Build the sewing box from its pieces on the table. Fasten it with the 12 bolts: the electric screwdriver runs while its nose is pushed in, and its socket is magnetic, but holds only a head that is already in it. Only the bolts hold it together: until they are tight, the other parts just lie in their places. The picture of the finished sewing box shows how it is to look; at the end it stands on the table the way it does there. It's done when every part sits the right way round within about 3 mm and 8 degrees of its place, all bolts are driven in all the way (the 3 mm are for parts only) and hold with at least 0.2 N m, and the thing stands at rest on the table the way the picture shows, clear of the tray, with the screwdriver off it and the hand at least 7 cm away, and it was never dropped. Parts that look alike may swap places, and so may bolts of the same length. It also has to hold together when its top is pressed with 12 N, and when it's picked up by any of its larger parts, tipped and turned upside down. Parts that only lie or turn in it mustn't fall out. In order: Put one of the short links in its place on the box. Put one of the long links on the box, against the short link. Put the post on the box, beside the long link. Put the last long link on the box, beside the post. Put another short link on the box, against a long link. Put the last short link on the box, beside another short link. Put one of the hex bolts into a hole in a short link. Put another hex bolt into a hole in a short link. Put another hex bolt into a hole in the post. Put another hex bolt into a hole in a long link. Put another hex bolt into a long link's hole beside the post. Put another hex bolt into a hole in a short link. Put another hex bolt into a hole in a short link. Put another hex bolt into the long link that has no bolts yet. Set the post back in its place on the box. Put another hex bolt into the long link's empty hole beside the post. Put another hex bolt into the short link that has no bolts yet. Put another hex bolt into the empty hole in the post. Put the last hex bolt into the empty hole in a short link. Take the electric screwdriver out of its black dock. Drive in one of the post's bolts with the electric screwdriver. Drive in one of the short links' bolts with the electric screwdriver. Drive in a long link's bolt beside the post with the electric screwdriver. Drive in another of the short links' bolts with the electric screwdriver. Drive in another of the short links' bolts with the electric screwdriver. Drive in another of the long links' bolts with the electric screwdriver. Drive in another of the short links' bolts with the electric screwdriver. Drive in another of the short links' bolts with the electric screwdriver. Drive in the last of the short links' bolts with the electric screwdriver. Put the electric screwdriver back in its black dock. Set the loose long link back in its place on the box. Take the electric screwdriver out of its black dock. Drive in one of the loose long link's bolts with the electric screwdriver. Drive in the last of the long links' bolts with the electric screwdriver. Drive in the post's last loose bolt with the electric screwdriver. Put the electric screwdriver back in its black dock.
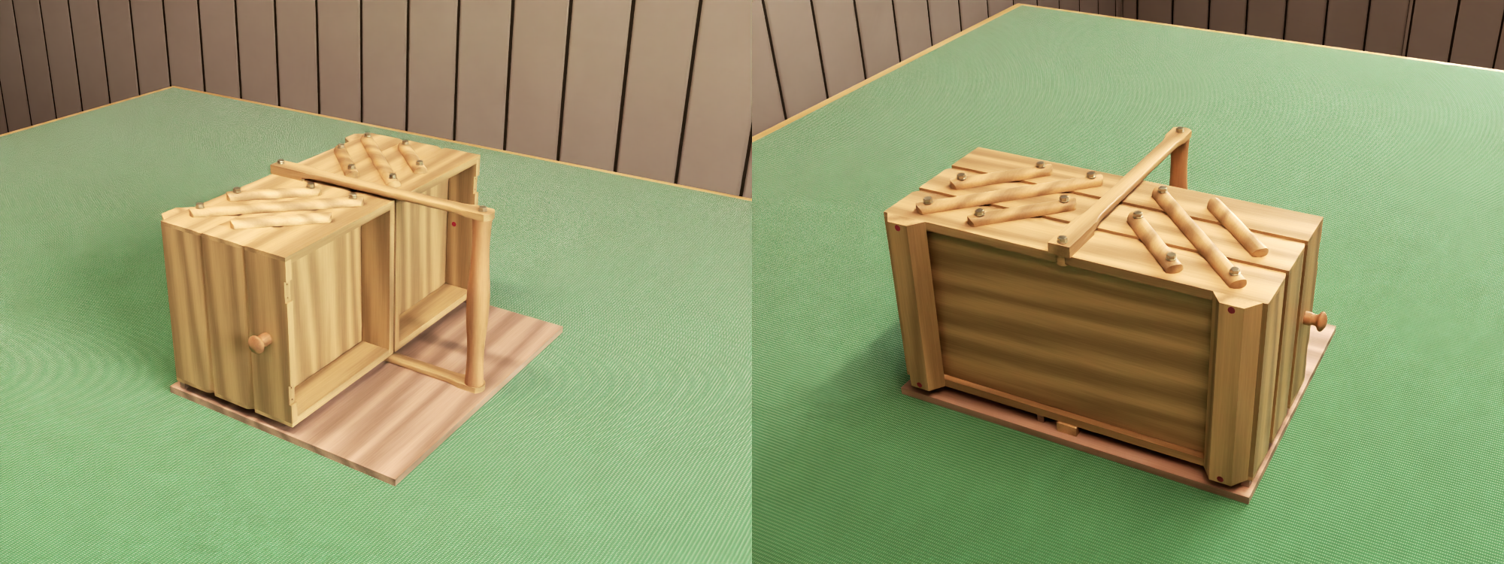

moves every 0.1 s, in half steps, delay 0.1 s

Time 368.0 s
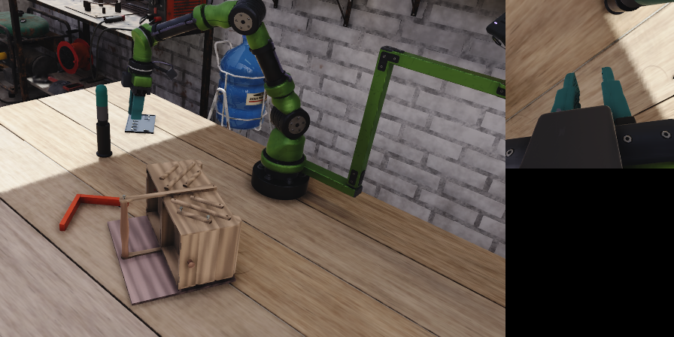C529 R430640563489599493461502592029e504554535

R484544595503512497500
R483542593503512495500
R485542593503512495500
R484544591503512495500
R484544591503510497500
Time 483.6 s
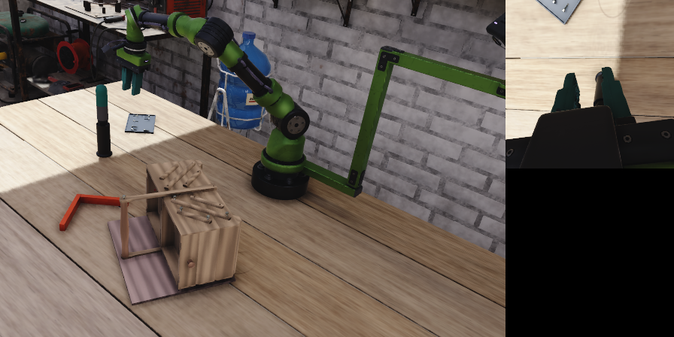C529 R421633590490599508581513443029e485569533

R482544543494536500500
R483548541494538500500
R487552538496538499500
R486556536496538499500
R484556536496538499500
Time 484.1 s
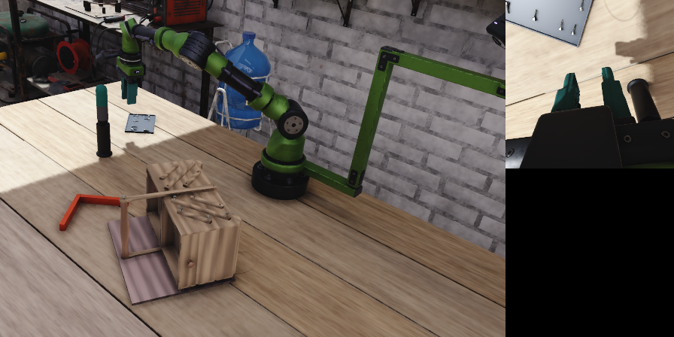C529 R416646601494600506557508418029e475581541

R484556534495538497500
R484554534495536497500
R484554534496536499500e480560542
R485552534496536499500
R489546531496532499500
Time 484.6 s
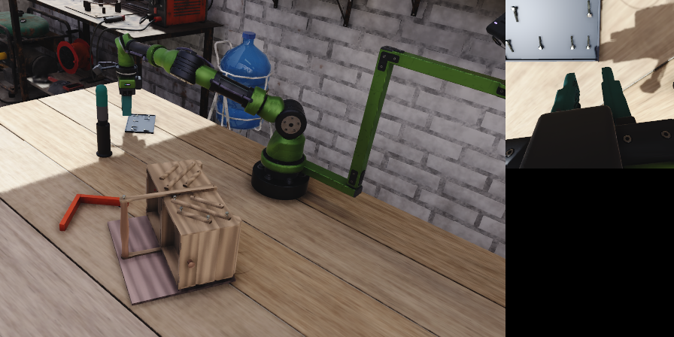C529 R412661611498600502526503403029e468596552

R491538526496528499500
R493530519497520499500
R495520512499514498500
R496510508
R499504504
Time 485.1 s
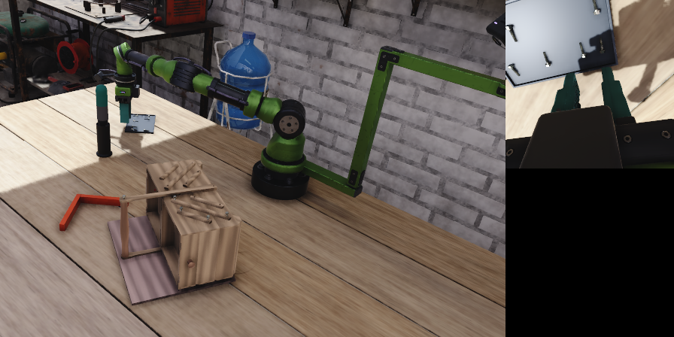C529 R410669616500600500506500400029e466606562

R500502500
hold
hold
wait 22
R500500500498502501482
R504504501498498501500
